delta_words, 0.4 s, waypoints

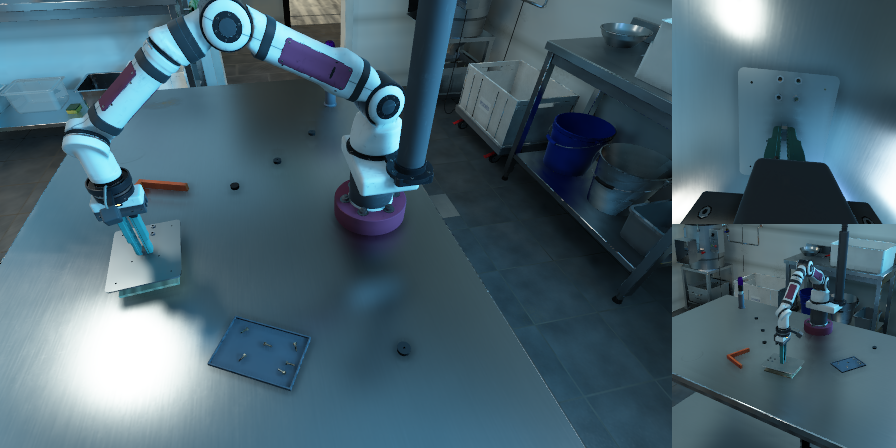R -386 538 507, 0 100 0, 95 0 31, 8. Camera 588, 0 68 73, 100 0 0

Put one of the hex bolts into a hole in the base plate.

R right 0 open 16
